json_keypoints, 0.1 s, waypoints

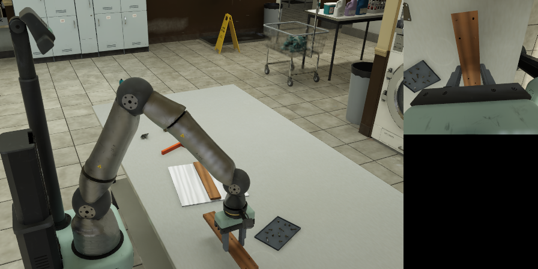R 407 -240 86, 0 -1 -100, -100 0 0, 43. Base. Camera -57 -1024 919, 37 81 -45, 91 -41 0
{"arm": {"points": [406.5, -238.4, 206.1, 438.6, -239.7, 86.2, 375.3, -239.7, 86.0]}, "base": [0.0, 0.0, 0.000]}

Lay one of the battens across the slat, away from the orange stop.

{"arm": {"points": [427.4, -172.9, 212.3, 452.8, -164.6, 92.3, 402.7, -183.0, 92.3]}}
